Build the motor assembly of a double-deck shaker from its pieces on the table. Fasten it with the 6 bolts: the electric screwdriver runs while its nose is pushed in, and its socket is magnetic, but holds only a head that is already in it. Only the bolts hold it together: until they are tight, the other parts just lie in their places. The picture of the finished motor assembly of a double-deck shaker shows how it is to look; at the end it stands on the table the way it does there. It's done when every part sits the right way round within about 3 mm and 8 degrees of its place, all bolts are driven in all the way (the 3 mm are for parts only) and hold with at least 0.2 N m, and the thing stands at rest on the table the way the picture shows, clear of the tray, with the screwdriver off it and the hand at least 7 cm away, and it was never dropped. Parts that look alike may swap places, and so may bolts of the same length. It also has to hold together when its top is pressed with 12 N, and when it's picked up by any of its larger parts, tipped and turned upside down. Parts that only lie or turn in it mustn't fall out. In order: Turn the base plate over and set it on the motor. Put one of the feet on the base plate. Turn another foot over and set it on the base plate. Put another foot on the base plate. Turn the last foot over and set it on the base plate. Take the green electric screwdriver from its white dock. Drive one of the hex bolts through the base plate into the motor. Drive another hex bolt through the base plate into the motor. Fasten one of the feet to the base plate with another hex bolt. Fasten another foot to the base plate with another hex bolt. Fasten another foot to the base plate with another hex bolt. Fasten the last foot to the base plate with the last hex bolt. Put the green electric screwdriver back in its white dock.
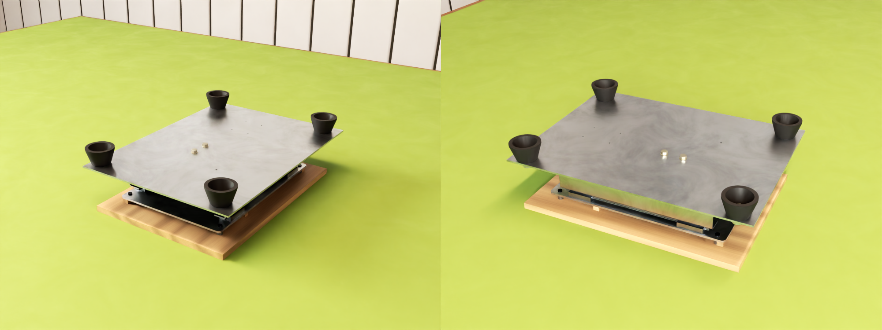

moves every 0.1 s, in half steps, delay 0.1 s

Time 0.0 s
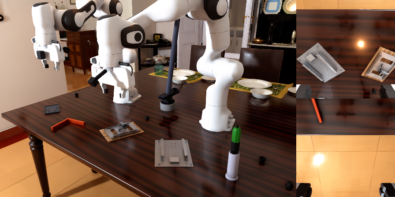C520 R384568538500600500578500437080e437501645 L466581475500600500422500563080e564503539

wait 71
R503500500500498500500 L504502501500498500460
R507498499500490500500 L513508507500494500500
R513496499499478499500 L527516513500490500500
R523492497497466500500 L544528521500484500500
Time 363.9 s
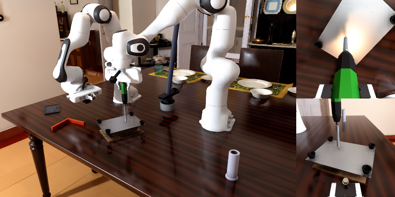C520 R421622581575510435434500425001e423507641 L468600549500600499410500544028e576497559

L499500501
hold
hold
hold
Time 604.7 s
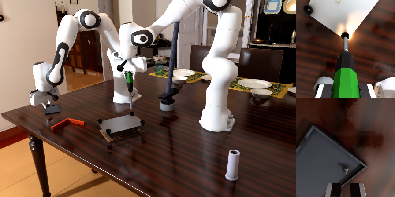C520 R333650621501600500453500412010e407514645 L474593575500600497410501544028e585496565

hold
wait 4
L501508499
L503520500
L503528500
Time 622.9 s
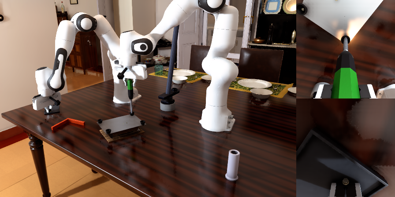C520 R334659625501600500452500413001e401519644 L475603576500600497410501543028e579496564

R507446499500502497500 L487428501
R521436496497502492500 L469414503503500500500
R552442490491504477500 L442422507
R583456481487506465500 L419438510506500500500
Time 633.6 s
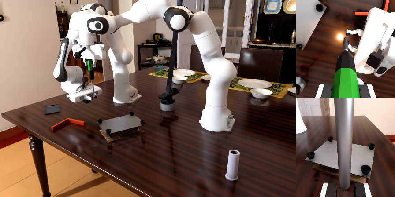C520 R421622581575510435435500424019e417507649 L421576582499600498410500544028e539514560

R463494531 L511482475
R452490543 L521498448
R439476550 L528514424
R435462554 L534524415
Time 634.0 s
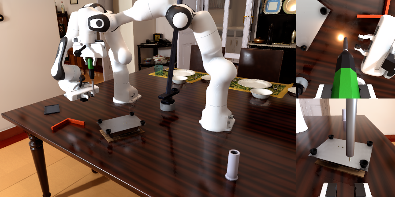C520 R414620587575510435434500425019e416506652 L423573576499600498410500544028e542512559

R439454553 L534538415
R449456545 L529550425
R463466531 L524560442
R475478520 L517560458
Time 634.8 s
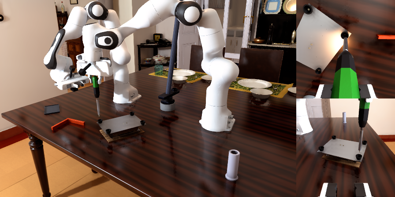C520 R399609601575510435434500425019e419503660 L432592553499600497410500544028e548508553

hold
hold
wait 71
L501506501
L501518501
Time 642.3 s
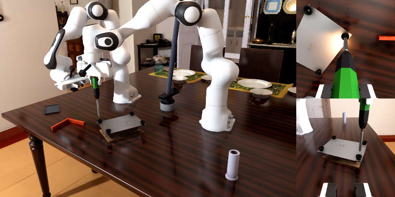C520 R399609601575510435435500424019e419503660 L432593552499600497410500544028e548508553

L504526501
L503526500
L501518501
L499510501
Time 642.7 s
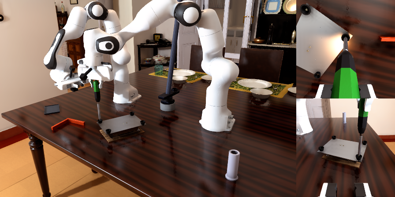C520 R399609601575510435435500424019e419503660 L433598553499600497410500544028e547508553

L499504501
hold
hold
L500500500
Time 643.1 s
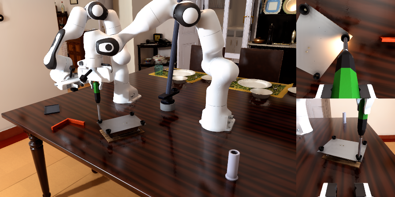C520 R399609601575510435435500424019e419503660 L433599553499600497410500544028e547509553

L500502500
hold
hold
L500500500
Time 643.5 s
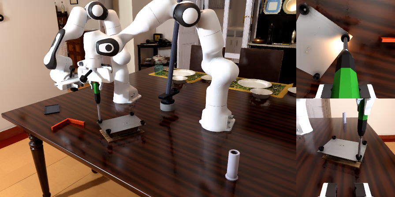C520 R399609601575510435435500424019e419503660 L433600553499600497410500544028e547509553

hold
L500502500
L500502500
L500504500
hold
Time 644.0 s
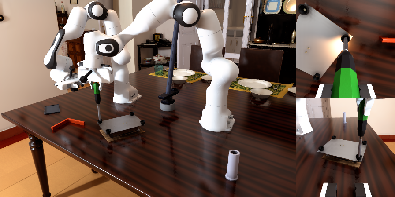C520 R399609601575510435435500424019e419503660 L433600553499600497410501544028e546509553

hold
hold
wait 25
L500500500
hold
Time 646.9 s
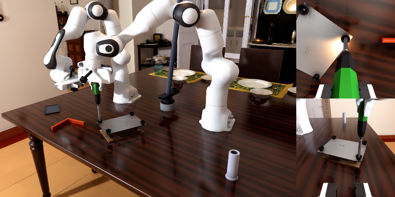C520 R399609601575510435435500424019e419503660 L433601553499600497410500544028e546509553

L500502500
hold
hold
L500500500
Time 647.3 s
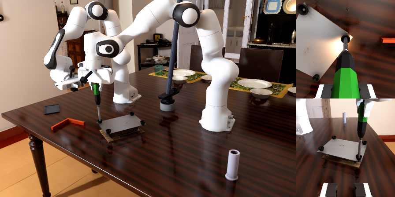C520 R399609601575510435435500424019e419503660 L433601553499600497410500544028e546509553

hold
L499500499
L497500497
L500500497
hold
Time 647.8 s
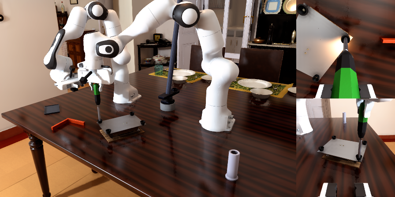C520 R399609601575510435435500424019e419503660 L432601553499600497410501544028e546510553

L504498501
L503498503
L501500504
L499500504
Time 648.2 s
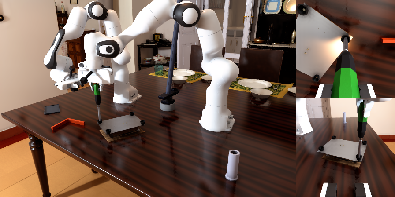C520 R399609601575510435435500424019e418503660 L433601553499600497410500544028e546509553

L497500503
L496498501501500499500
L494498500
L497500500
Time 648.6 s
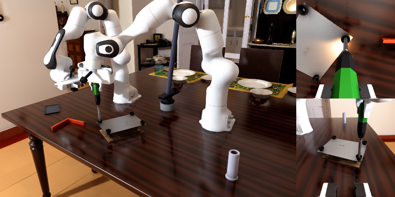C520 R399609601575510435435500424019e419503660 L432601553499600497410501544028e546510553

L501500499
L503502500
L503504500
L500508500
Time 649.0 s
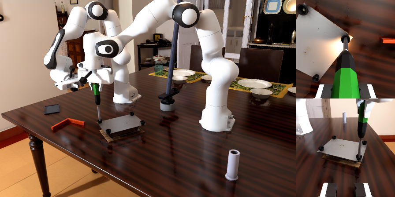C520 R399609601575510435435500424019e419503660 L432601553500600497410501544028e546510553

L500510500
L500512500
hold
hold
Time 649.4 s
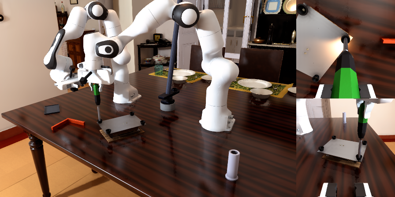C520 R399609601575510435435500424019e419503660 L432602553500600497410501544028e545510553

hold
hold
L501510499
hold
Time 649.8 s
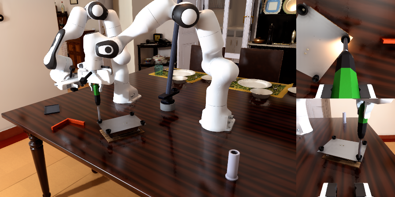C520 R399609601575510435435500424019e419503660 L432602553500600497410501544028e545510553

hold
hold
hold
hold
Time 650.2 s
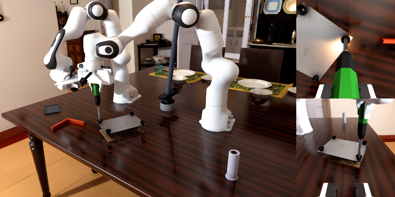C520 R399609601575510435435500424019e419503660 L432602553500600497410501544028e545510552

L500510500
hold
hold
hold
